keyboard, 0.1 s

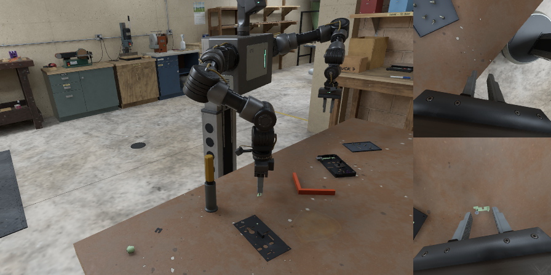R 176 586 897, -1 100 4, 18 -4 98, 46. L 640 483 1451, 0 100 0, -88 0 48, 24. Base. Camera 624, -2 39 92, 100 5 0

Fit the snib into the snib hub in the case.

R> f4
